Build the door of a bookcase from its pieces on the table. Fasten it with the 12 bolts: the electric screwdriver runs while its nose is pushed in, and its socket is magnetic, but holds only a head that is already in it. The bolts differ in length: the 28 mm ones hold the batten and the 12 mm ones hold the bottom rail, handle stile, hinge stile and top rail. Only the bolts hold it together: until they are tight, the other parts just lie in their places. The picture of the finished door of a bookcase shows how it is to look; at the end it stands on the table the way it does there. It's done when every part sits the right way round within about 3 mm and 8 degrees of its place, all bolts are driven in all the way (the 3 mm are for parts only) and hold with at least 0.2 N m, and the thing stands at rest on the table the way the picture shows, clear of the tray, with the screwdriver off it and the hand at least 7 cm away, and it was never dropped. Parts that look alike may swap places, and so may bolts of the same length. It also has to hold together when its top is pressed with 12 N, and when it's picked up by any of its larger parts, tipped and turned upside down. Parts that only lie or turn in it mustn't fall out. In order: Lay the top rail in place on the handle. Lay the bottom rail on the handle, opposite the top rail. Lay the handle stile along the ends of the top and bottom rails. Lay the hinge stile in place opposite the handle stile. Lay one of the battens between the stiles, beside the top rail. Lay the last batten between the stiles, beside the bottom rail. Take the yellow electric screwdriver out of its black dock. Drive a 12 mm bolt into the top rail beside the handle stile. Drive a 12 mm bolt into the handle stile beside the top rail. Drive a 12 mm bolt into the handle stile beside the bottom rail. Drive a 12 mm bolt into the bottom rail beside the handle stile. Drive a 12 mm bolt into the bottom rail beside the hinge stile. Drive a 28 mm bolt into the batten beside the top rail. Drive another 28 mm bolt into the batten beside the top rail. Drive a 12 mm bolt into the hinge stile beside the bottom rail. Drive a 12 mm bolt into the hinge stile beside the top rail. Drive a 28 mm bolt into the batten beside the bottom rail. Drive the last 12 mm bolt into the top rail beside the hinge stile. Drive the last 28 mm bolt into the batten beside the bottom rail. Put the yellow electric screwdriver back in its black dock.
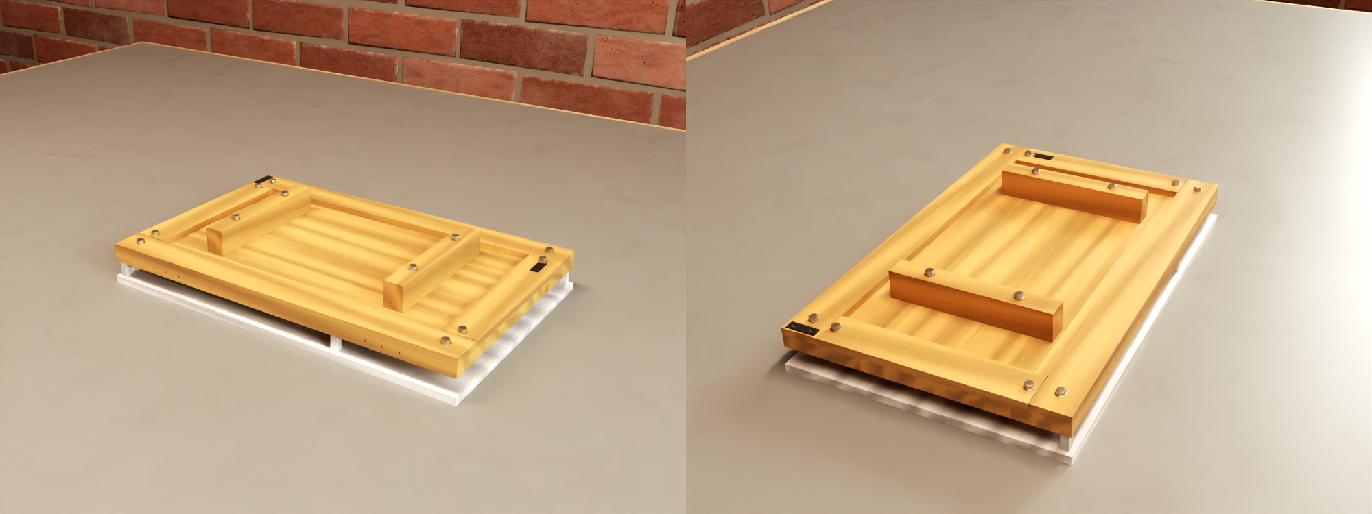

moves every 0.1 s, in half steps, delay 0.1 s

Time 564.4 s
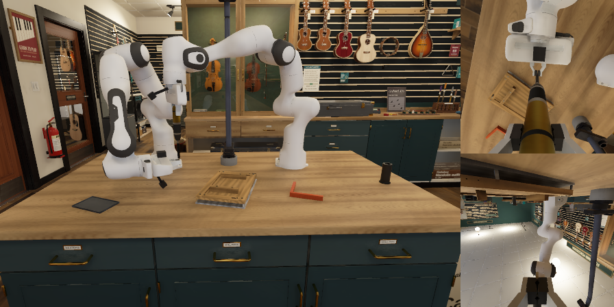C515 R448584518593500535465500593001e388476551 L447534518499600500458500591031e554469572

L500516500
hold
L501508502500502500500
L503502501
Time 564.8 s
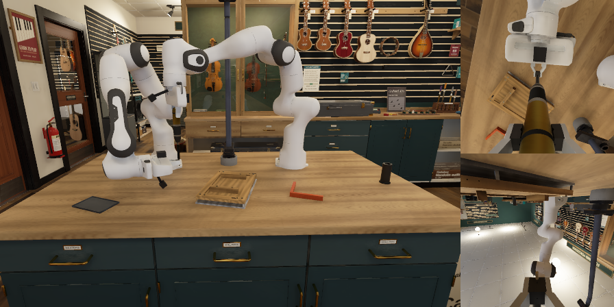C515 R448584518593500536464500593000e388476550 L447535518498600499459500591030e554469573

L502496499
L502494499
hold
hold
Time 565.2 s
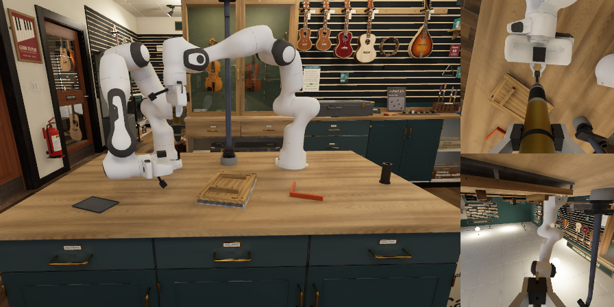C515 R448583518593500535465500593001e388476551 L447534518498600500459500591031e554469572

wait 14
L500500500
L500498500
R500500500500500500514 L500496500
hold
hold
hold
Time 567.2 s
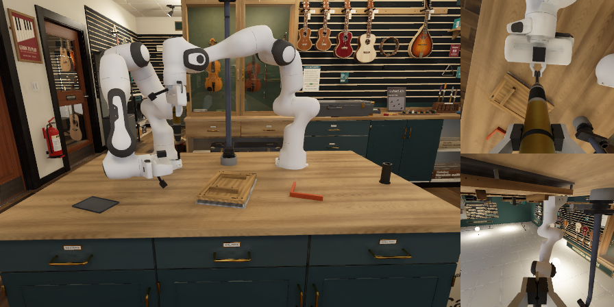C515 R448583518593500536464500593015e388476551 L447534518499600500459500591031e554469572

L500496500
hold
R493500498 L505496503
R478498490501500502500 L519494507
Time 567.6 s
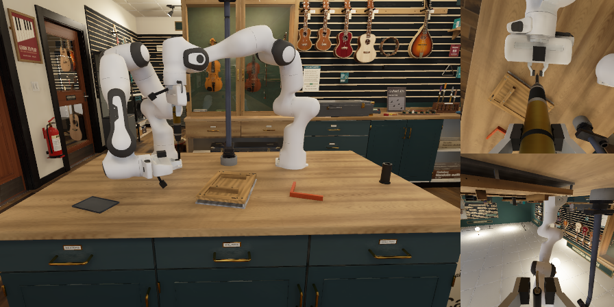C515 R447583518593500536464500593016e388476551 L448534518499600500459500591031e555468573

R462494485497500509500 L533494513
R449486485489500526500 L546496519
R442474483483500545500 L557504528
R438462482475500567500 L572510536
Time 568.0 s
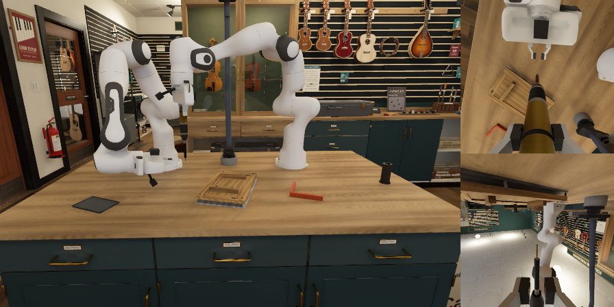C515 R435580514590526534465499594016e392468559 L459535523498600500459500591031e562462579

R436454483469498581493 L584516541
R433446481466498586500 L589516541
R432446484466500586500 L590518541
R434446485466500586500 L592516538
